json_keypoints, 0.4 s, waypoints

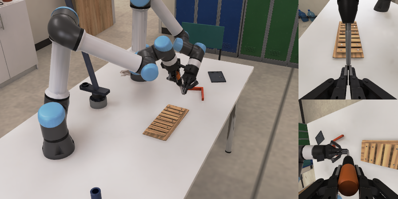R 435 123 224, 4 54 -84, -1 -84 -54, 32. L 439 243 78, -2 -76 -65, -100 3 0, 2. Camera 1014 -1300 1013, -40 76 -52, 89 45 -2
{"right": {"points": [430.3, 58.9, 324.9, 435.2, 145.3, 237.8, 434.7, 101.1, 209.7]}, "left": {"points": [441.6, 334.0, 156.5, 427.9, 243.5, 78.0, 449.9, 243.0, 77.9]}}

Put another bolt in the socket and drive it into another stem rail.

{"right": {"points": [429.8, 58.7, 322.8, 434.7, 138.0, 231.2, 434.3, 108.8, 212.5]}, "left": {"points": [441.8, 332.3, 159.7, 429.2, 241.3, 81.9, 449.1, 240.8, 81.9]}}
